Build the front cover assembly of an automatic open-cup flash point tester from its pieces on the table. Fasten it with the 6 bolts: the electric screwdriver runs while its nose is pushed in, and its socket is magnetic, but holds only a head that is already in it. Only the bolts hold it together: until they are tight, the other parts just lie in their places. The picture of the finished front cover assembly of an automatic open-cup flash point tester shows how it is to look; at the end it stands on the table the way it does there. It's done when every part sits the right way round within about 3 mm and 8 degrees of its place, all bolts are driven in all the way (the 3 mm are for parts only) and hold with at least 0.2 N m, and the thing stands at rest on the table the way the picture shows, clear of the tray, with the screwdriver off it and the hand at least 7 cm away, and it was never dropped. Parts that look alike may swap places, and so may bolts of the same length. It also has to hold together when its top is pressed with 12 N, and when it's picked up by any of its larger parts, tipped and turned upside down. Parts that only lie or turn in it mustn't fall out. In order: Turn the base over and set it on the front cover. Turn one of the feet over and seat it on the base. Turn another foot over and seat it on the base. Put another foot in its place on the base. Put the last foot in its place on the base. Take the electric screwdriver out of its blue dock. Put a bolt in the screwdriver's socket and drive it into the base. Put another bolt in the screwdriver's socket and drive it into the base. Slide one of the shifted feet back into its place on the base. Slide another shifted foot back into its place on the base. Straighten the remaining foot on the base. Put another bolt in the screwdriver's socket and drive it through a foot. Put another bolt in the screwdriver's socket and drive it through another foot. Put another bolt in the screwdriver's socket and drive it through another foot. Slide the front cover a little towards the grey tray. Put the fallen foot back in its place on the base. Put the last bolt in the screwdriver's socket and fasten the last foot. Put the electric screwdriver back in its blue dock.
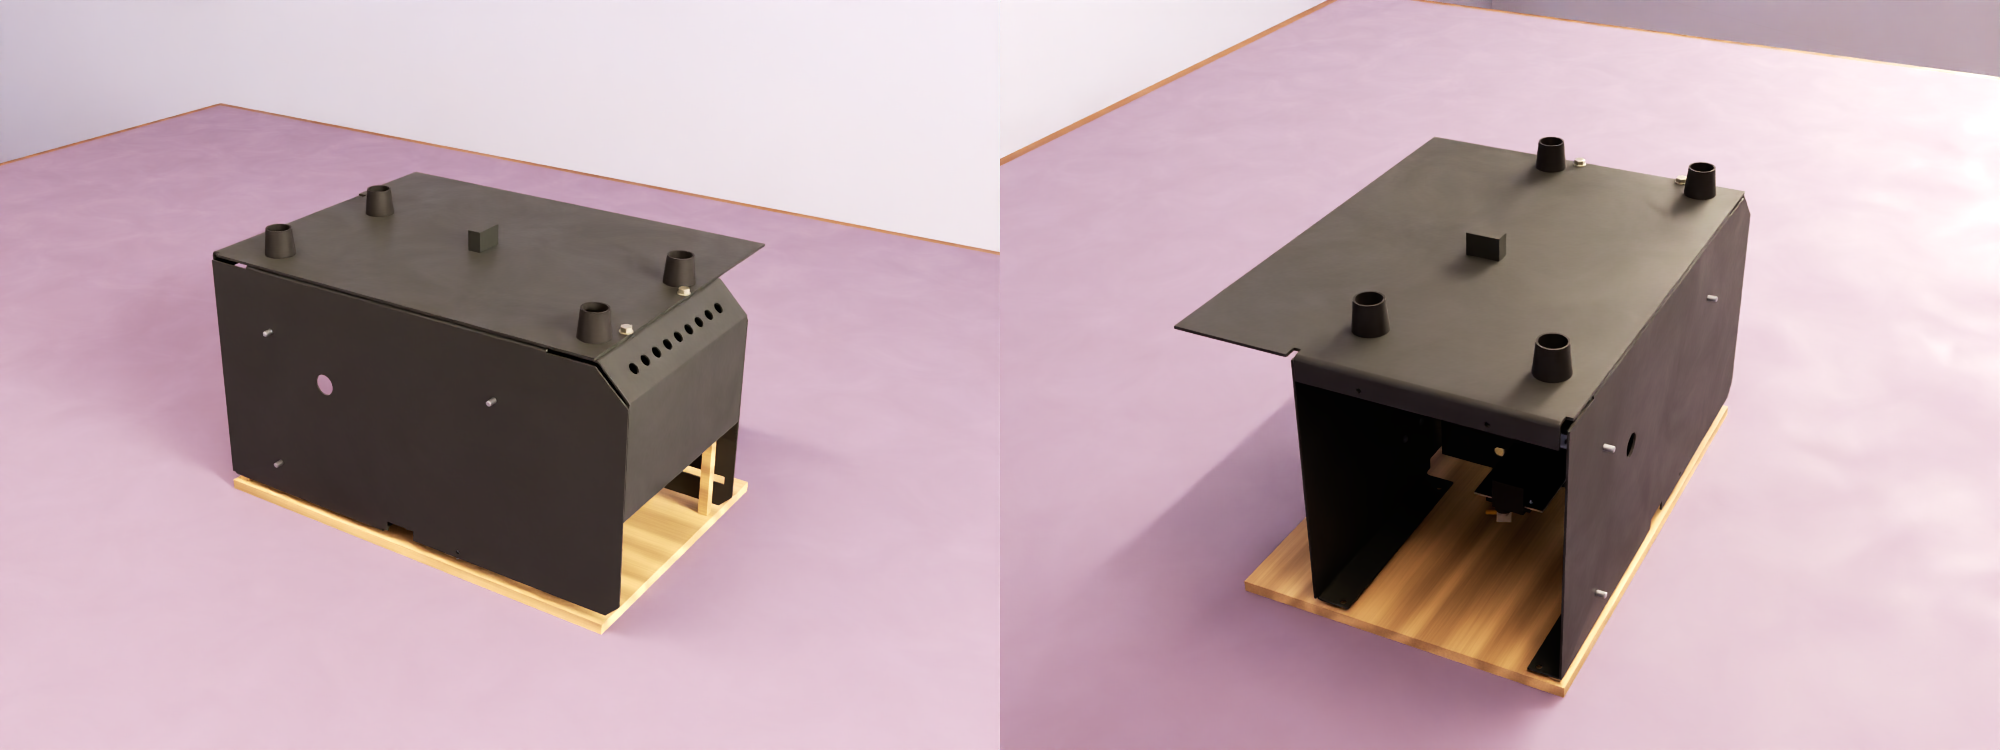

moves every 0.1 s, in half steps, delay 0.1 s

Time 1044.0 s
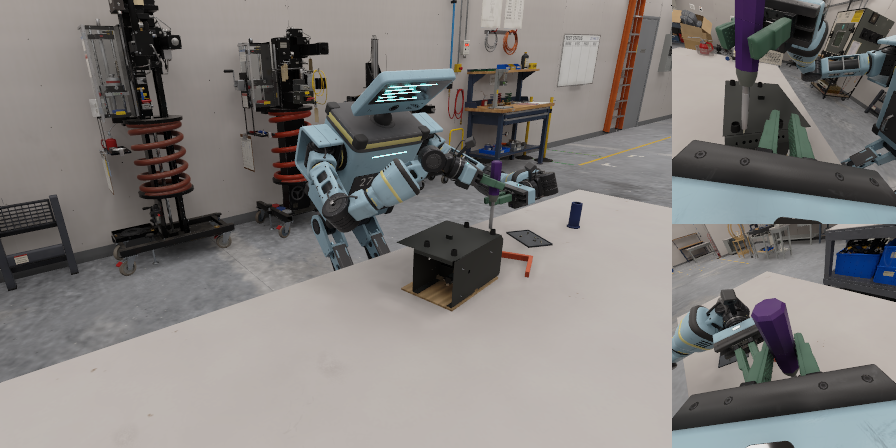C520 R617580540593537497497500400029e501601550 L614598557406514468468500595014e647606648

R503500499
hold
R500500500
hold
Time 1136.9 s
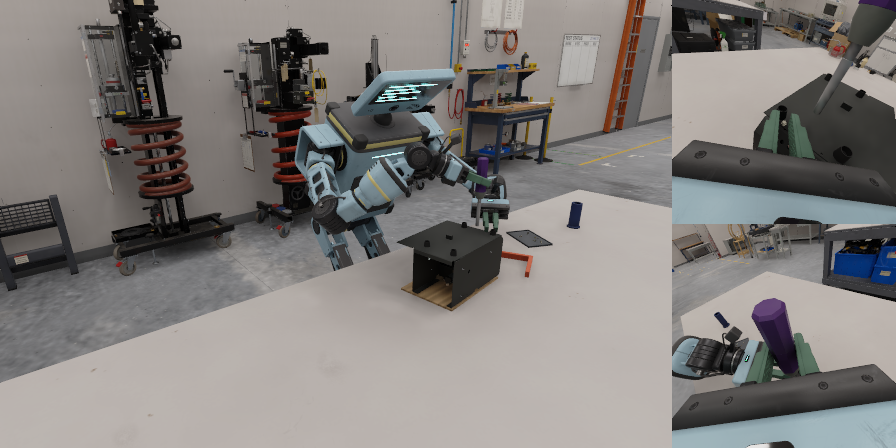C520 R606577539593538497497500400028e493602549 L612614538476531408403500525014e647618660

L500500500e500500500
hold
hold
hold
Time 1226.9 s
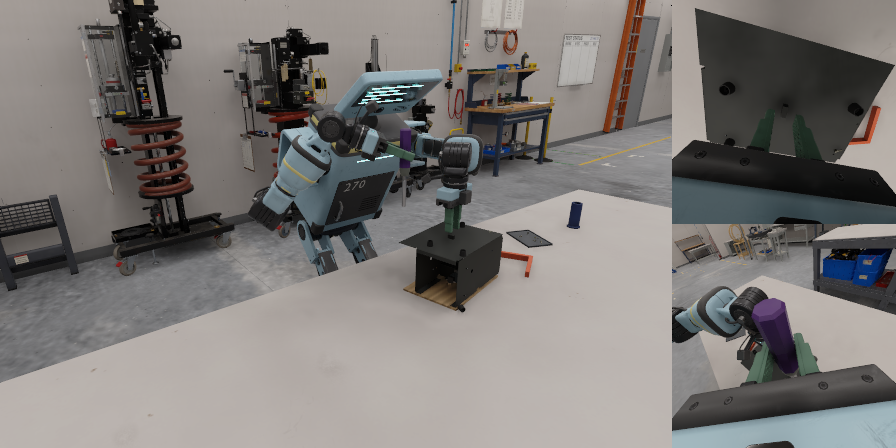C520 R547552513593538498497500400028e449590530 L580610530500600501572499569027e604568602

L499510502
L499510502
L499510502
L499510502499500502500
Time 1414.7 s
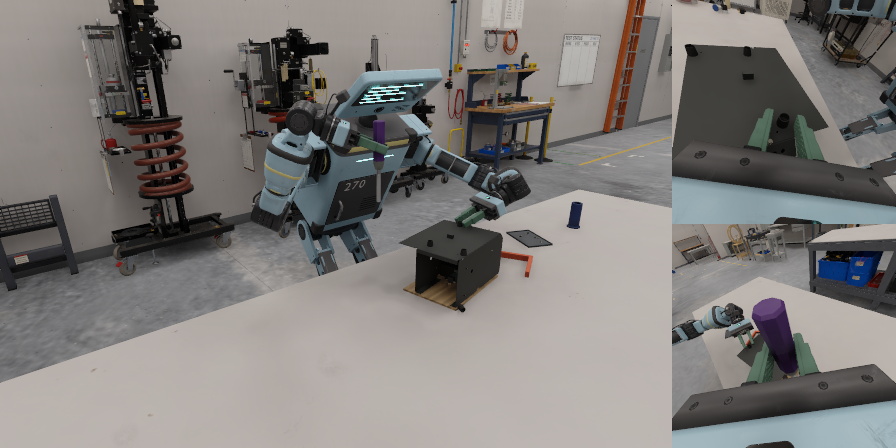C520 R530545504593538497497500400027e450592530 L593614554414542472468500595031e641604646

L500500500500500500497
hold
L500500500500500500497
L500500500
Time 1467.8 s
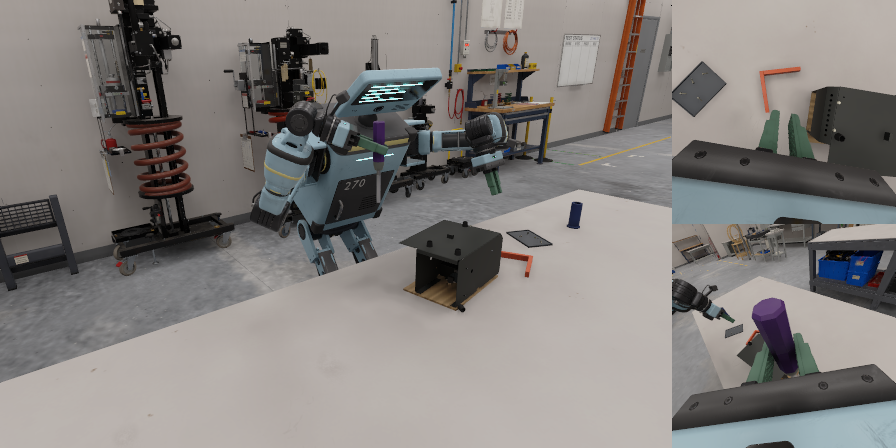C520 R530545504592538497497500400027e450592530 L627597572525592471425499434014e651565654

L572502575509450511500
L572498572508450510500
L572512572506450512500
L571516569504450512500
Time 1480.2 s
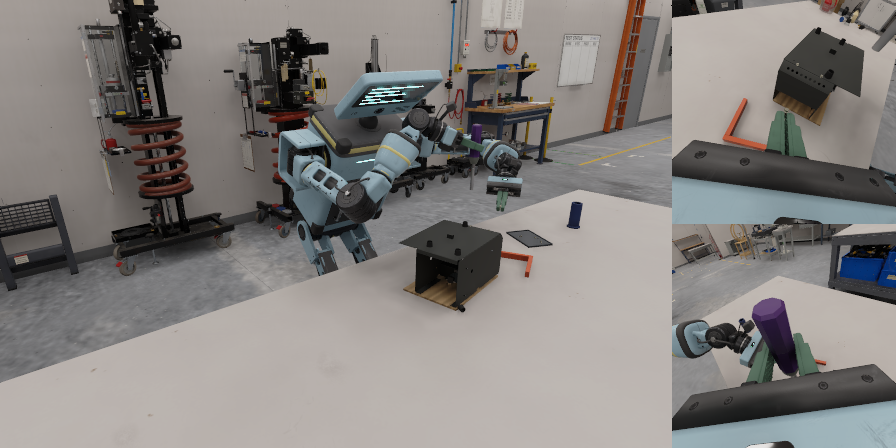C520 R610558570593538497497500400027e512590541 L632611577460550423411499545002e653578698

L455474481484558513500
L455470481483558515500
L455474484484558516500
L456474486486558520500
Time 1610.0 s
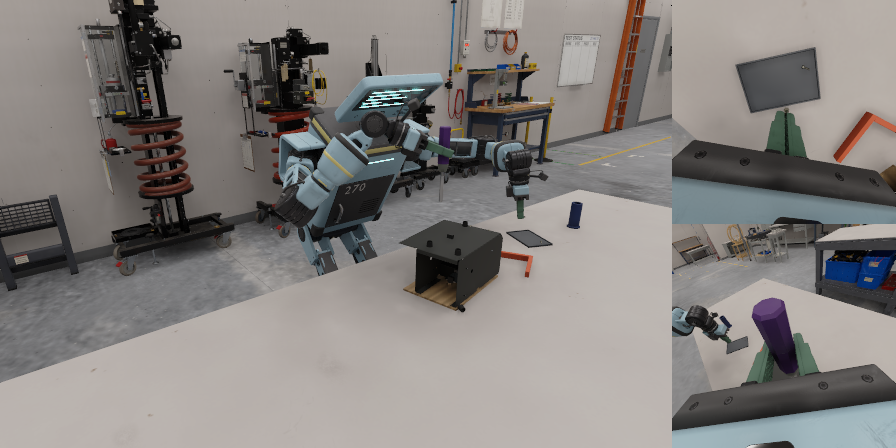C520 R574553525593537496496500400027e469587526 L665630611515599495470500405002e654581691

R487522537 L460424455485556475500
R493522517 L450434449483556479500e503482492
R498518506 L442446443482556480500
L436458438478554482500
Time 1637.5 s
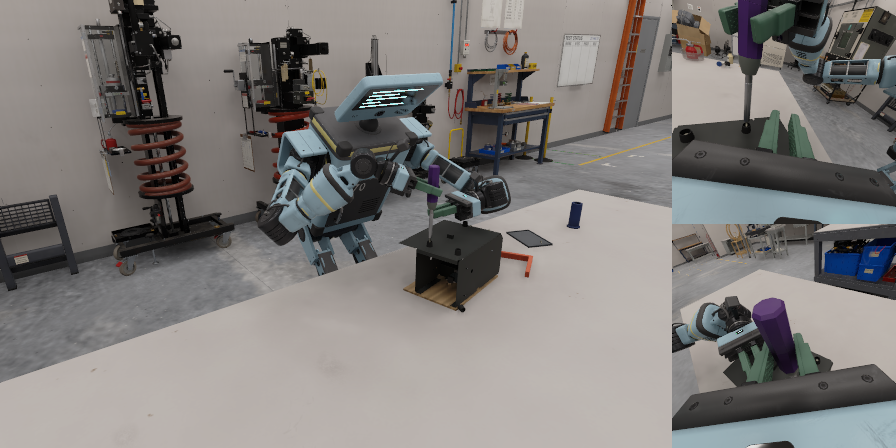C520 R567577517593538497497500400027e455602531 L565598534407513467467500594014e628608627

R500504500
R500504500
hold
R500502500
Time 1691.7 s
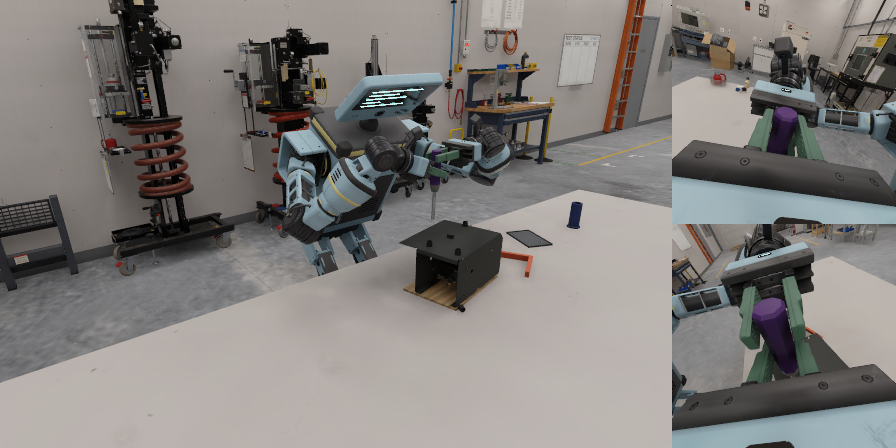C520 R572570538582537544547500412027e472601530 L564557534412508453453500588027e634589625

Le505494503
hold
hold
hold
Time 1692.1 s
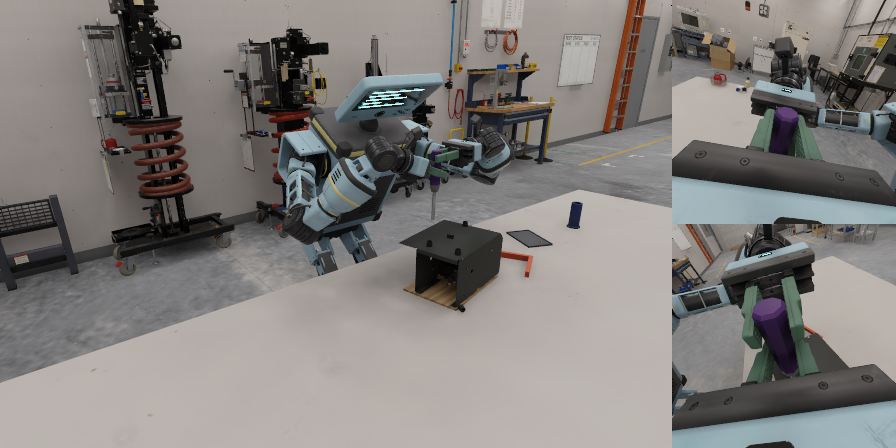C520 R572570538582537544547500412027e473602530 L564557534412508453453500588027e635588625

hold
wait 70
R500500500500500500525
hold
hold
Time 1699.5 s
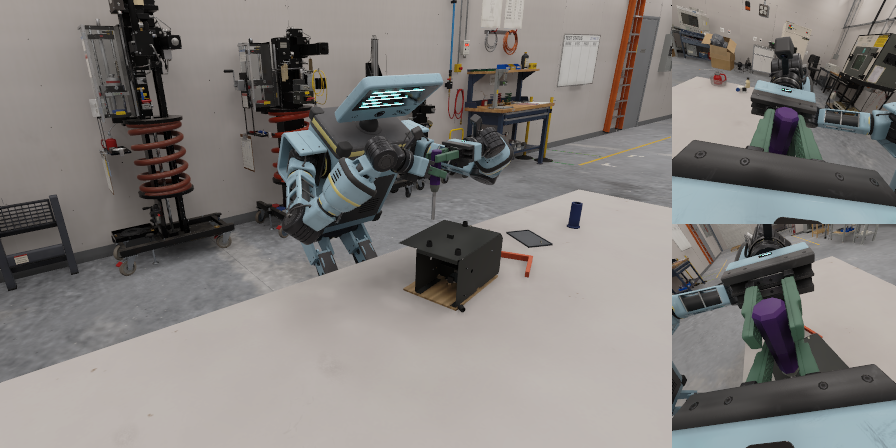C520 R572570538582537544547500412034e473602530 L564558534412508453453500588027e635588625

hold
R496500499500500500504
R491500496
R482500490
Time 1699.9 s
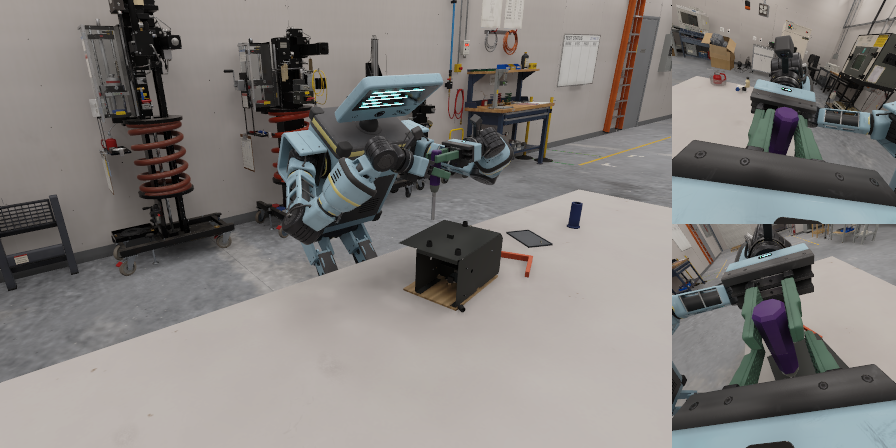C520 R572570538582537544547500412056e472602530 L564558534412508453453500588027e635588625

R473502486
R468500483
R466498482
R470500484
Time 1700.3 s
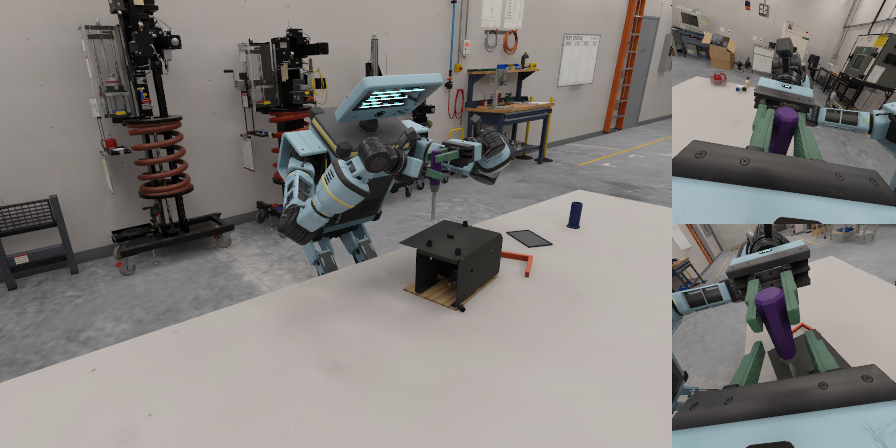C520 R567570535582537544547500412056e468602530 L564558534412508453453500588027e635588625

R478500490
R487500494
hold
hold
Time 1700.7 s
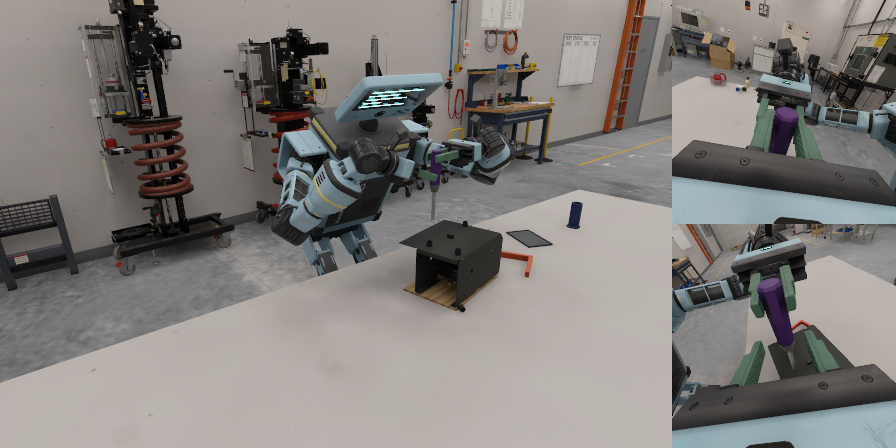C520 R562570533582537544547500412056e465602530 L564558534412508453453500588027e635588625

hold
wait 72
R500500500500500500503
R492500497 L505500506
R484500491499500502484 L513500514
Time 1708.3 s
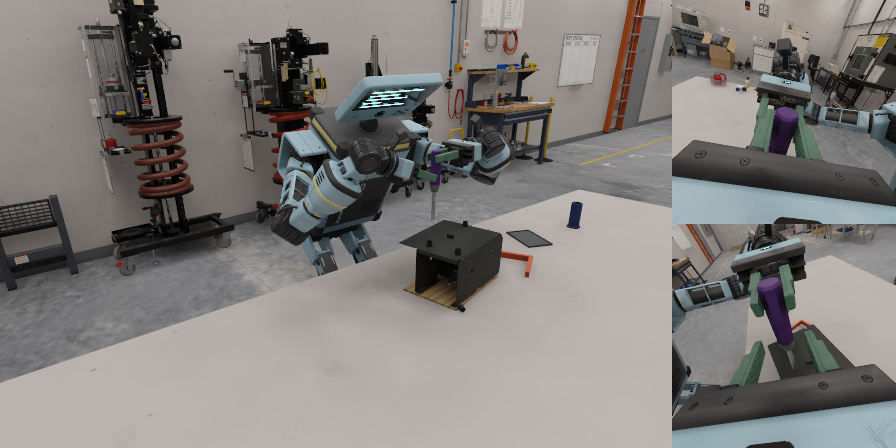C520 R562570533582537544547500412059e464602530 L564558534412508453453500588027e635588625

R470506480 L527500524
R458516466499500502479 L544500535
R456538455498500503500 L555500548
R465562449497500505488 L562498555
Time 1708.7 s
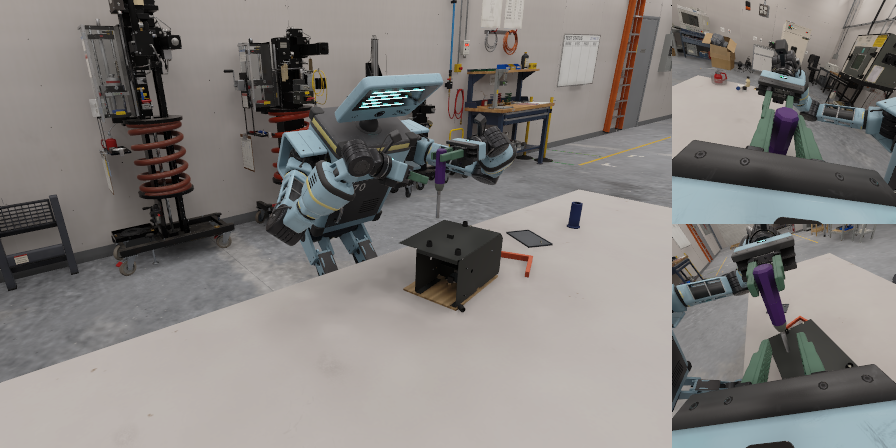C520 R555572528581538544547500412031e460602530 L570558539412508453452500588027e639590630

R479578446497500508500 L567498558
R491588450497500508490 L567500561
R499592453495500507500 L566500560
R503594453495500507492 L564500559
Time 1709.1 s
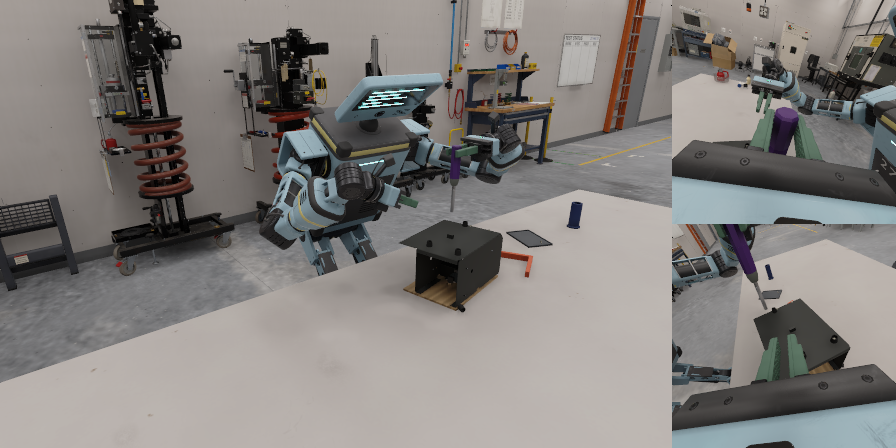C520 R550587517580543543547500412008e455606533 L584558552412508453452500588027e646592643

R505594455495500507500 L564500559
R505592457497500508500 L564500559
R508592457497500508500 L566498560e517498560
R509596455495500507500 L567498558
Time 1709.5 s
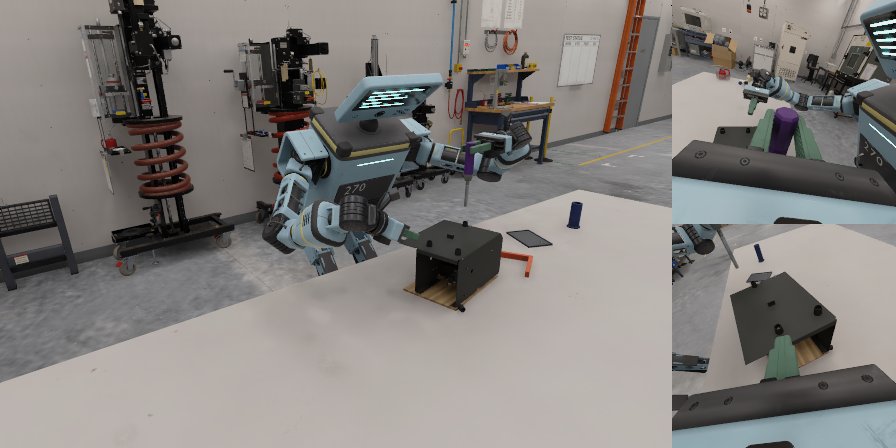C520 R551608507577548542548500412000e457611534 L598558565412508453452500588027e650594656

R511596459495500507500 L568498557
R509596465494502508500 L568498557
R514588476495502507500 L564498554
R519580486497500505500 L560500551
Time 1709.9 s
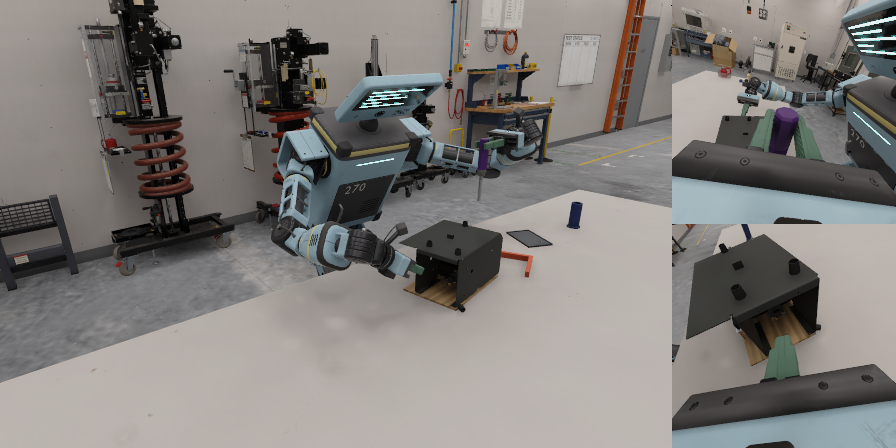C520 R553629498575553541548500412000e464613535 L613558577412508453452500588027e653594669

R521564498497500505500 L552500544
R520544509 L541500536
R517530514 L526500525e501492523
R510518510 L515500513
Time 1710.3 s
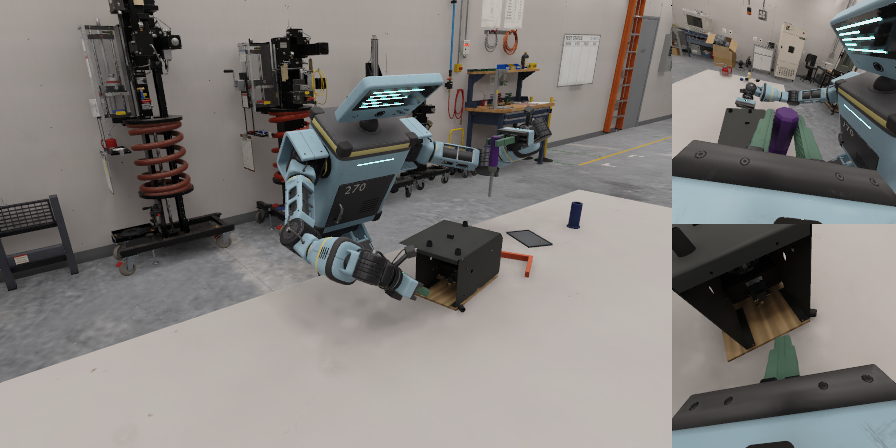C520 R557642497573556540548500412000e470615536 L624558586412508453453500588027e653593677

R505508503 L508498506
hold
hold
hold
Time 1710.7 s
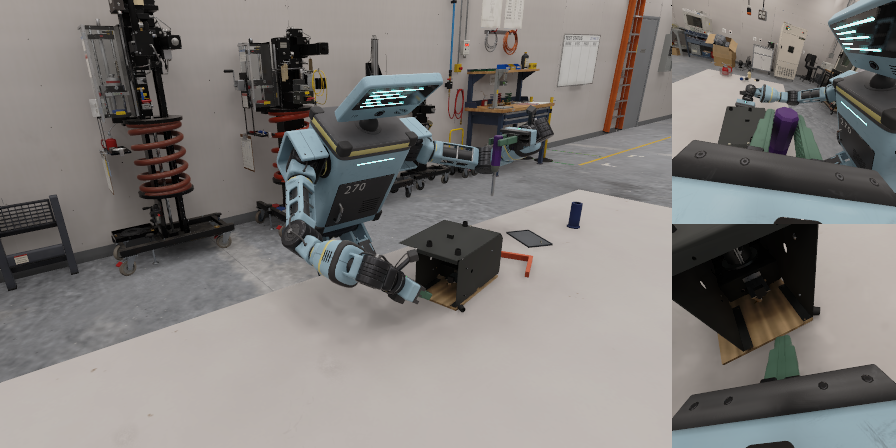C520 R559646499573556539548500412000e470617537 L627558589412508453453500588027e654592679

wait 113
R502500501
R503504502
R507508505
R510514507
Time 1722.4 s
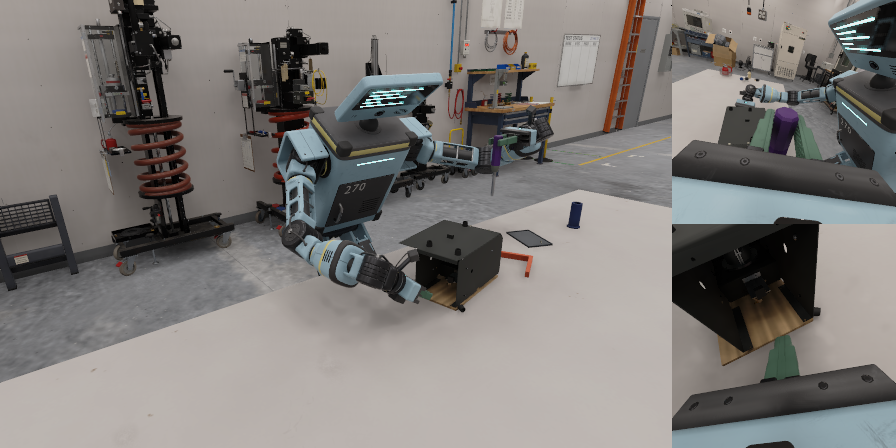C520 R559646499573556539548500412000e470617537 L627558589412508453453500588027e654592679

R512516511
R512518511
R510516510
R509514508
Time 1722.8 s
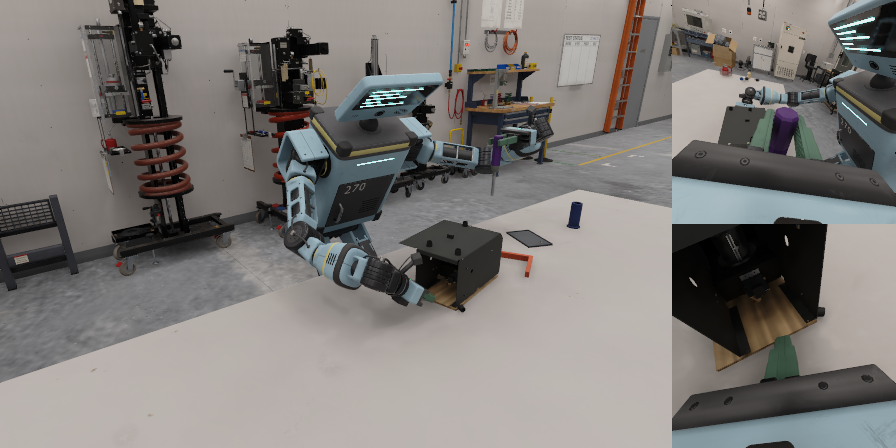C520 R562649501573556539548500412000e472618538 L627558589412508453453500588027e654592679

R507510507
R505506503
R503504502
hold
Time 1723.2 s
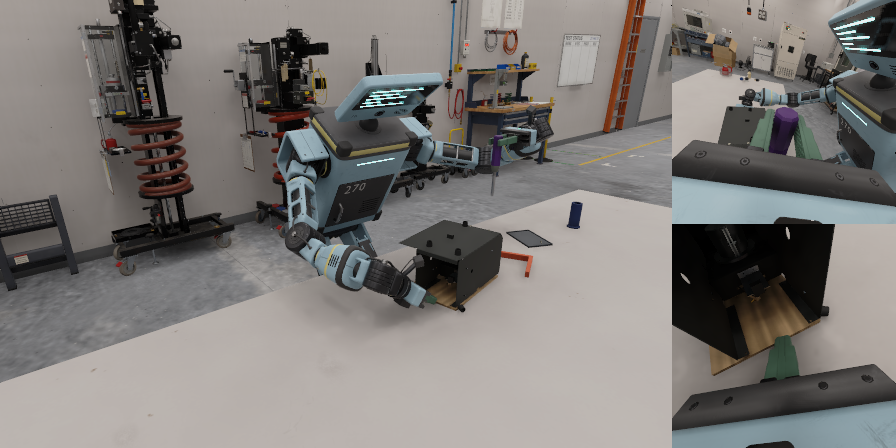C520 R563651502573556539548500412000e472619539 L627558589412508453453500588027e654592679

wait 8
R502500501
R504500505
R507500507
R507500507
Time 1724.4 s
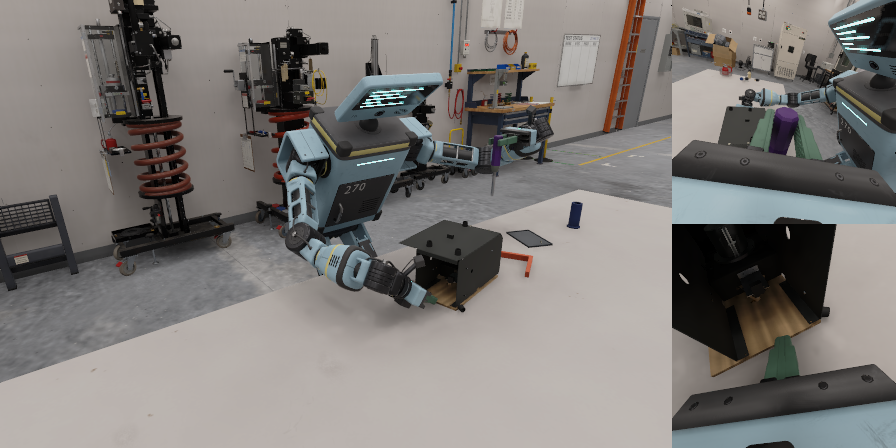C520 R564652503573556539548500412000e473620539 L627558589412508453453500588027e654592679

R506500509502500501500
R506500509
R506498509
R510498514500500500500
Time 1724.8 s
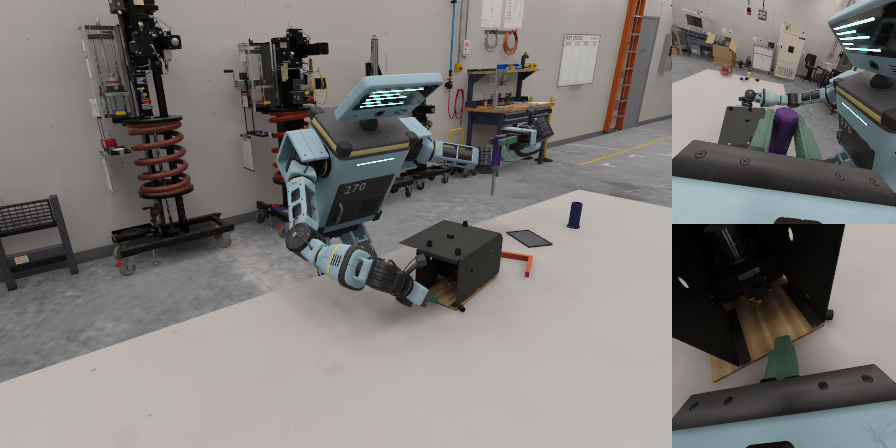C520 R565652504573556539547500412000e473620539 L627558589412508453453500588027e654592679

R512498518
R514500522
R516500523
R517502524
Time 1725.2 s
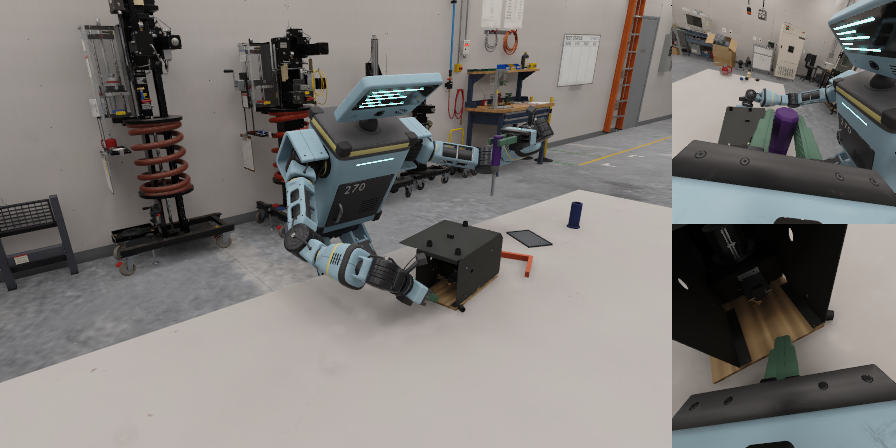C520 R565651504573557538546499411000e472620540 L626558589412508453453500588027e654592678

R517504524
R502500501500500500514
R498500496500500500505
hold
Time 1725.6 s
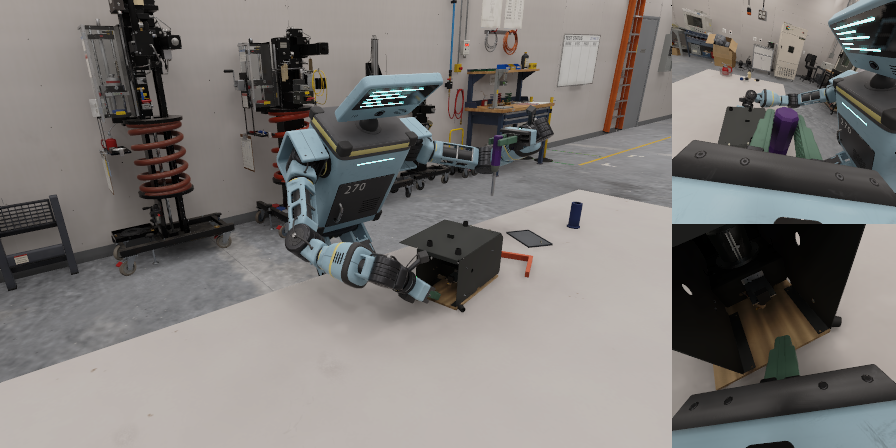C520 R567651507573557539547500412003e472621540 L627558589412508453453500588027e654592679

hold
L500500500
hold
hold
hold
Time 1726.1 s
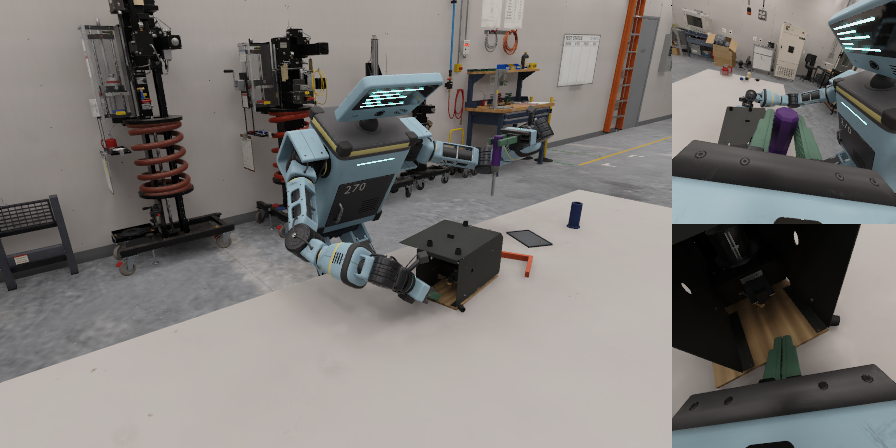C520 R567651506573557539547500412000e472621540 L627558589412508453453500588027e654592679

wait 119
R498496499
R495494497500500500506
R493490493
R490486490500500500509
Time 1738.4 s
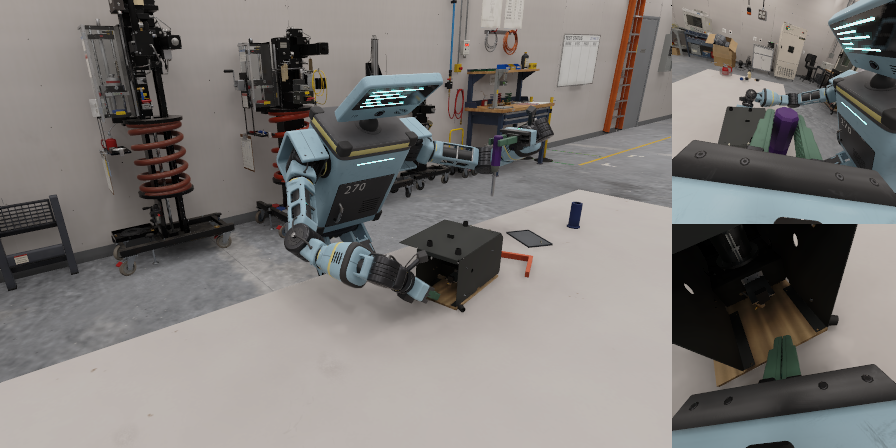C520 R566650506573557539547500412000e472620540 L627558589412508453453500588027e654592679

R486484485
R481486482500500500506
R476488486500496500500
R472488495501492498506
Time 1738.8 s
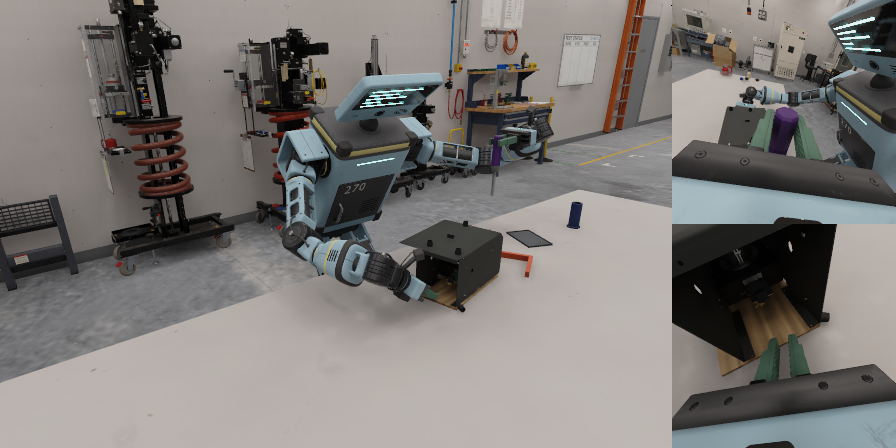C520 R562647503573557539547500412014e470619538 L627558589412508453453500588027e654592679

R469490510502484497500
R464492524503478495506
R461492531505474493500
R461492536506472495500
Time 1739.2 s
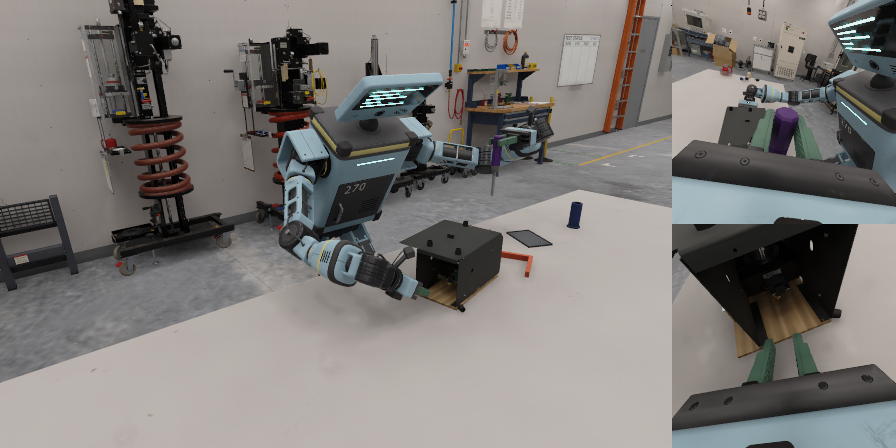C520 R555645506569554549558500419026e468617538 L627558589412508453453500588027e654592679

R470494533505476496500
R479496527502482497500
R489500519501488498500
R498500510
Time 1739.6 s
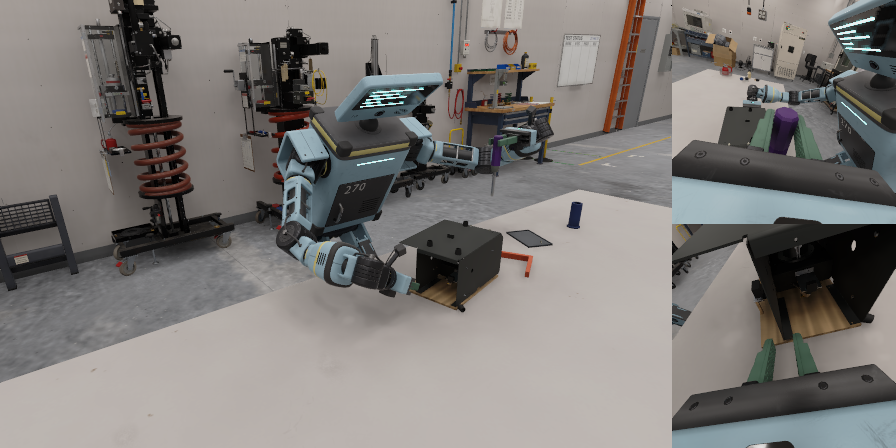C520 R549644512561551561570500429026e466618538 L627558589412508453453500588027e654592679

hold
hold
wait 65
R499500502500500500497
R502500504501500498507
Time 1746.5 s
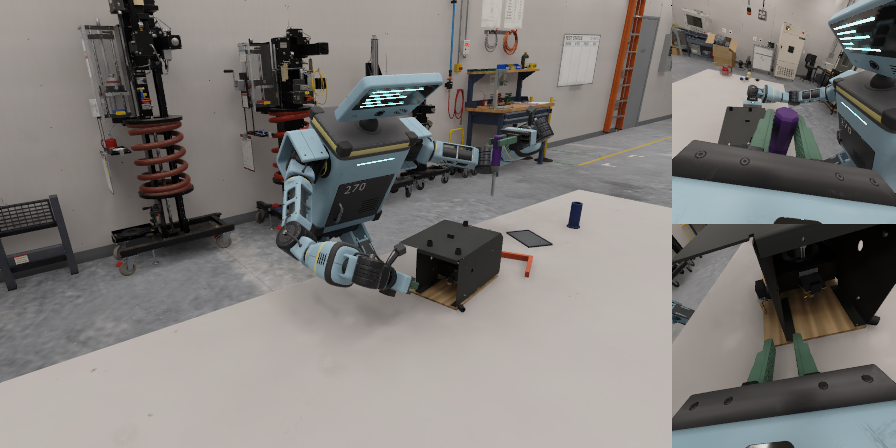C520 R549644513561550561571500430026e466618538 L627558589412508453453500588027e654592679

R505502506
R509502508
R509500508
R509500508
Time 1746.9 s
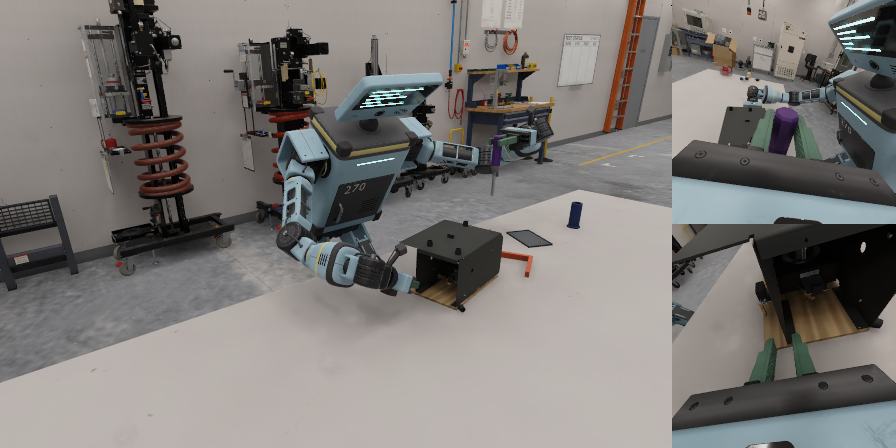C520 R551644514561550562571500430023e466619538 L627558589412508453453500588027e654592679

R510500507500500500503
R510500507
R507500507500500500495
R506500509
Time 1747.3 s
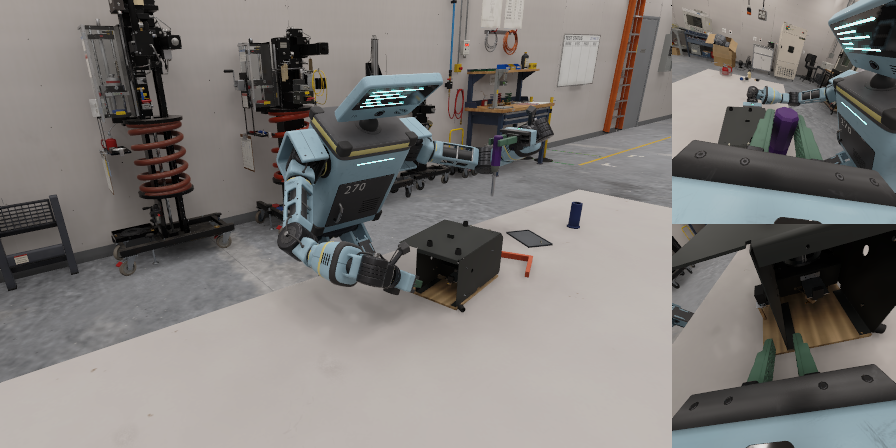C520 R553644516561550562571500430026e467619539 L627558589412508453453500588027e654592679

R507500507
R509500508
R509500508
R509500508
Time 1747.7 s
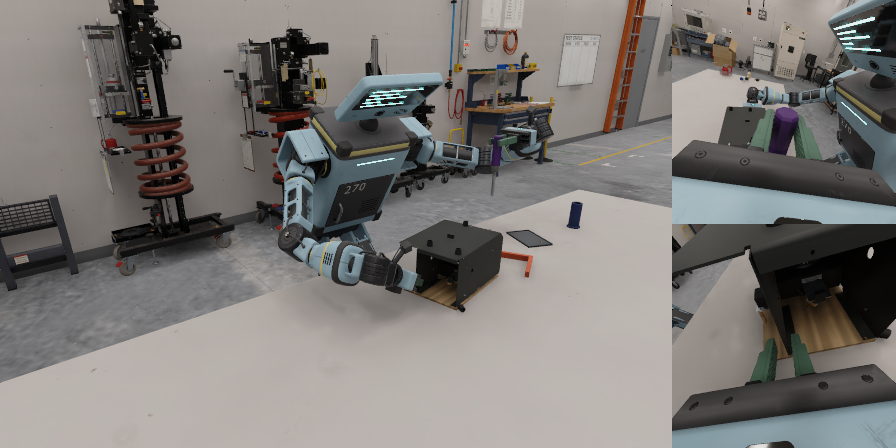C520 R554644518561550562571500430021e467620539 L627558589412508453453500588027e654592679

R507500507
R506500509
R506500509
R507500507
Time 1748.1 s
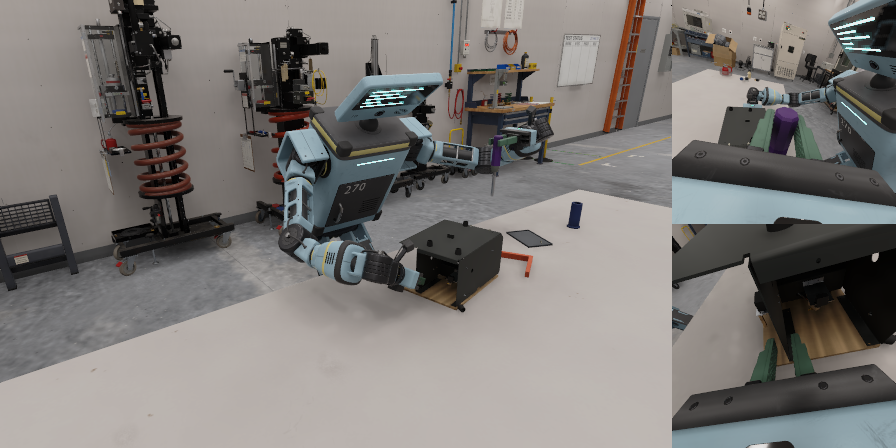C520 R556644519561550562571500430021e467621540 L627558589412508453453500588027e654592679

R507500507
R505500506
hold
hold
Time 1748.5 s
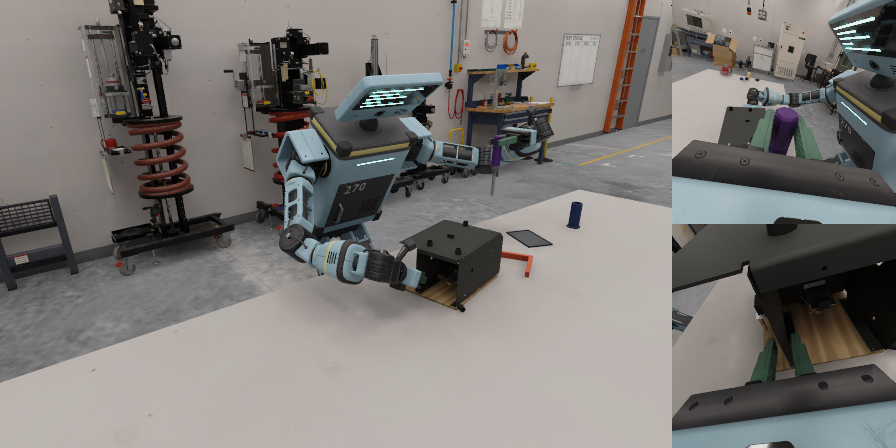C520 R557644521561550562571500430021e468621540 L627558589412508453453500588027e654592679

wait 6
R500500500500500500494
hold
R500500500500500500495
hold
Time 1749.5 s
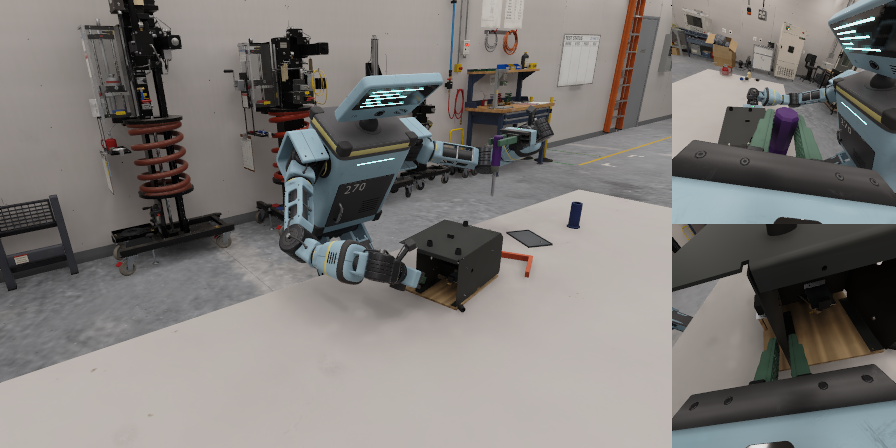C520 R557644521561550562571500430015e468621540 L627558589412508453453500588027e654592679

R500500500500500500497
hold
R500500500500500500497
hold
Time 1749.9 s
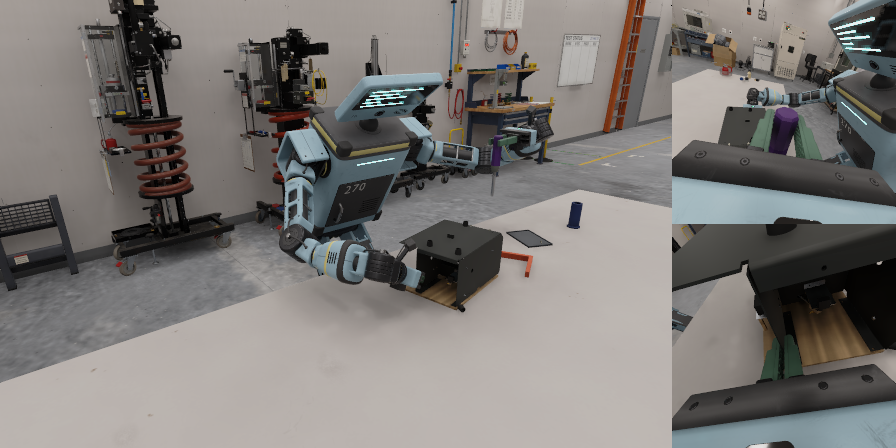C520 R557644521561550562571500430004e468621540 L627558589412508453453500588027e654592679

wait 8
R499498502
R501498503
R501498506
R504498508
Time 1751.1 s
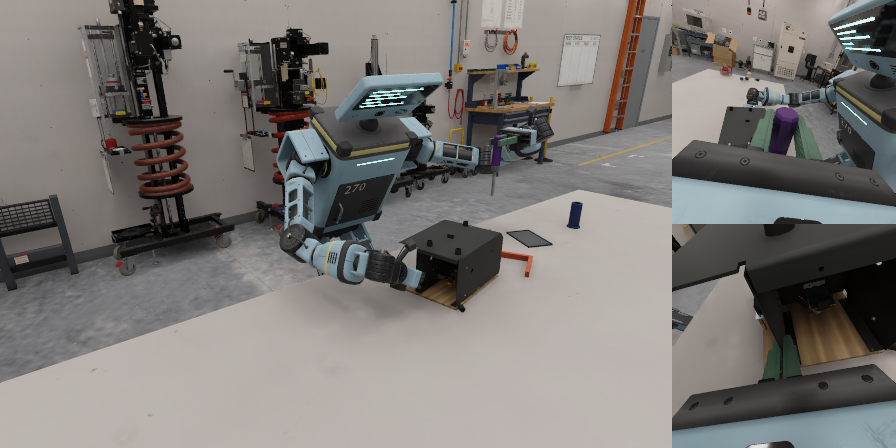C520 R557644521561550562572500430001e468621540 L627558589412508453453500588027e654592679

R508498510
R510496514
hold
R511496512
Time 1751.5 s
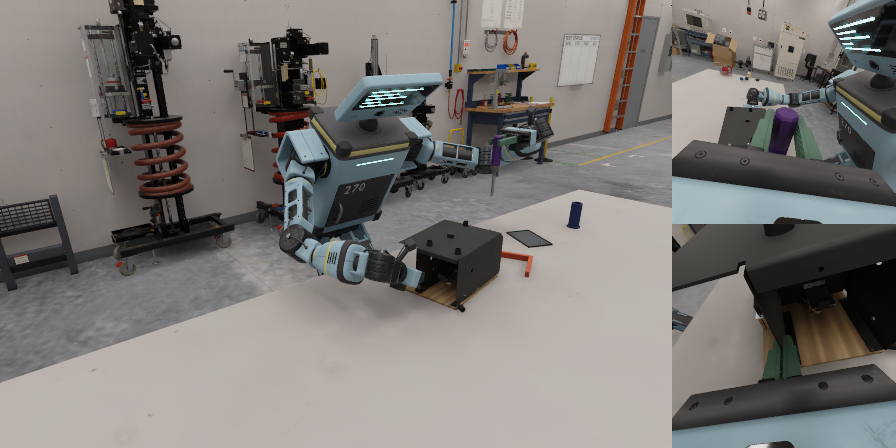C520 R557644521561550562571500430001e468621540 L626558589412508453453500588027e653592679

R510496510
hold
hold
hold
hold
hold
hold
R510496510500498500500
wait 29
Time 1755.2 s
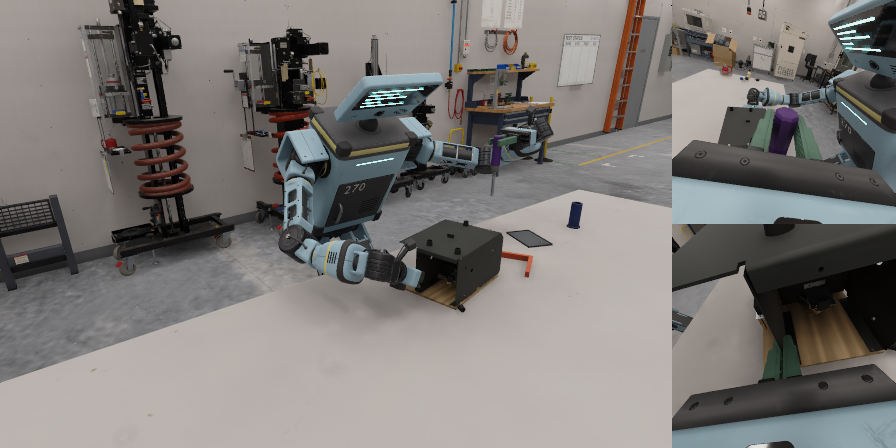C520 R557644522561550562571500430001e467621540 L626558589412508453453500588027e654592679

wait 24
R512496511
R514496512
R515496513
R516496516
R517496517
R500498500500500500500
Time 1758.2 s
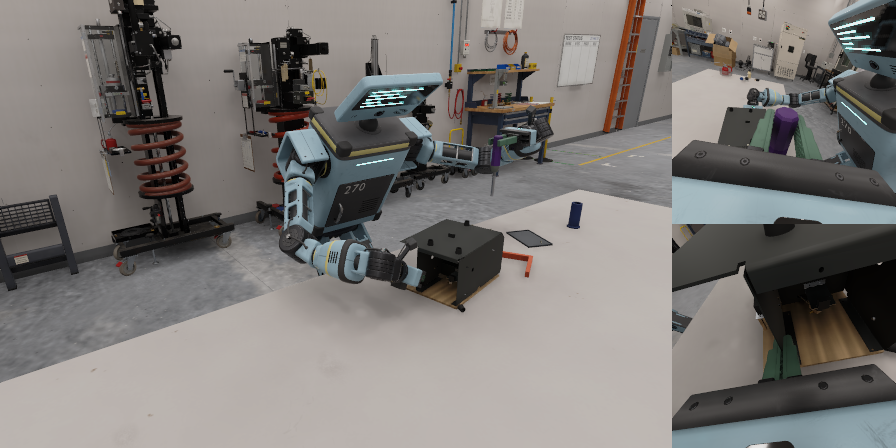C520 R558644522561550561571500429001e468622540 L626558589412508453453500588027e654592679

R496498495500498500500
hold
hold
hold
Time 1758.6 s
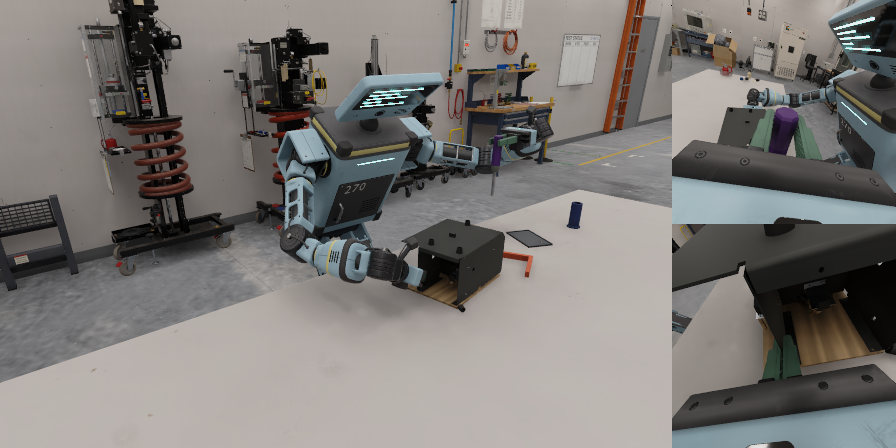C520 R559644523561550561571500430001e468622540 L627558589412508453453500588027e654592679

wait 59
R495496494
R496496495
R497494498
R500494500
R502494504
R505494506
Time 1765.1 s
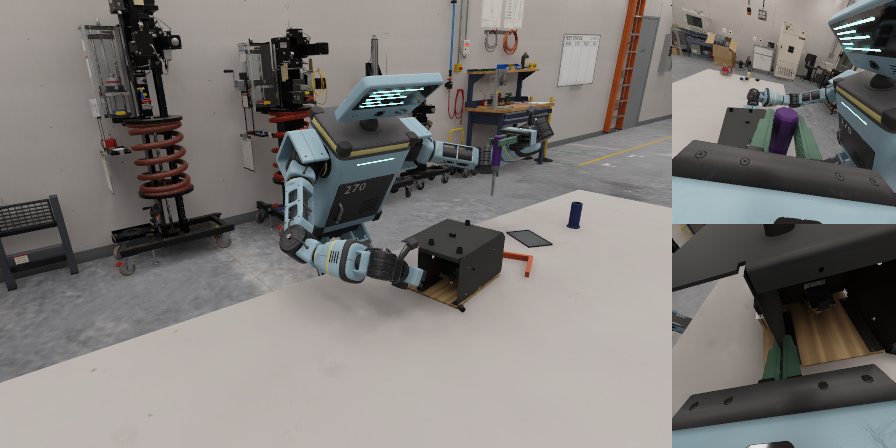C520 R559644523561550561571500429001e468622540 L627558589412508453453500588027e654592679

R508496510
R510496514
R513496516
R516496519
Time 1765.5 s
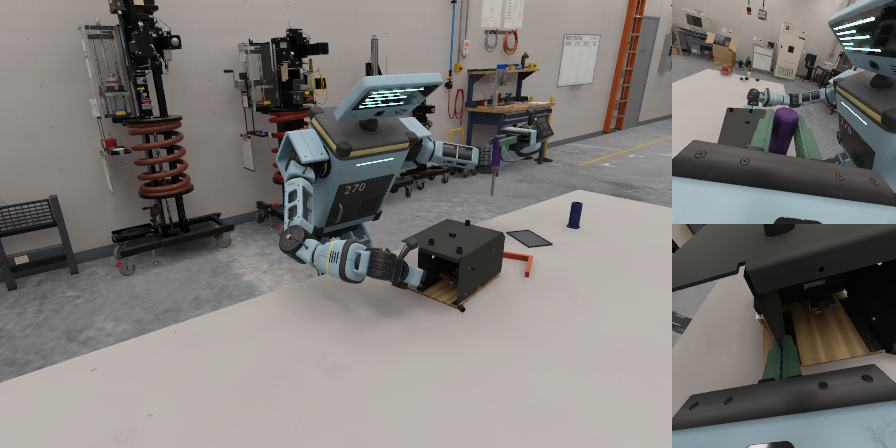C520 R559644523561550561571500429001e468622540 L626558589412508453453500588027e654592678

R518496520
R516496519
R515496517
R514496519
